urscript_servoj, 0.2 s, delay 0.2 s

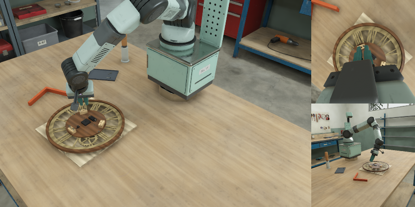R joints -27 63 -41 98 20 46 109, 445 -126 100, -26 -36 -90, -81 59 0, 10. Camera 889 698 791, -57 -54 -62, -70 71 2
servoj([-0.4631, 1.0950, -0.7136, 1.7118, 0.3485, 0.7948, 1.8978])
rq_move(228)

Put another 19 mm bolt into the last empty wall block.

servoj([-0.4830, 1.0386, -0.7462, 1.7253, 0.3232, 0.8409, 1.8923])
rq_move(206)
